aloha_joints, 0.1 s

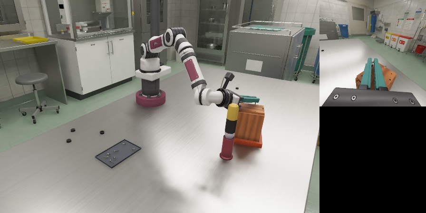R joints 30 64 71 54 96 18, 563 -48 171, 52 83 -20, 85 -53 -1, 6. Camera 745 -935 530, -53 73 -43, 81 59 0
[0.520, 1.118, 1.231, 0.948, 1.682, 0.310, 0.08]

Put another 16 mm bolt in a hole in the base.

[0.520, 1.118, 1.233, 0.949, 1.681, 0.308, 0.00]
